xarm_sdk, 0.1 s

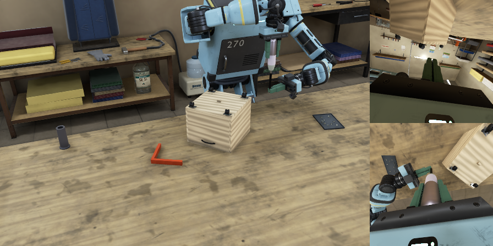R 494 -53 1129, 0 0 -100, 3 -100 0, 32. L 494 -43 963, 13 -99 -10, 99 13 -1, 2. Base. Camera 1840 -810 1622, -85 23 -47, 28 96 -5
right.set_servo_cartesian([493.7, -52.9, 1128.6, 180.0, -0.1, 1.7])
right.set_gripper_position(249)
left.set_servo_cartesian([493.6, -43.1, 963.3, -177.2, 84.0, 100.2])
left.set_gripper_position(14)
base.move(0.0, 0.0, 0.0)

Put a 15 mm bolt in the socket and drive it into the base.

right.set_servo_cartesian([493.5, -52.8, 1128.5, 180.0, -0.2, 1.7])
right.set_gripper_position(0)
left.set_servo_cartesian([493.6, -43.1, 963.3, -177.1, 84.2, 100.4])
left.set_gripper_position(122)
base.move(0.0, -0.1, 0.0)
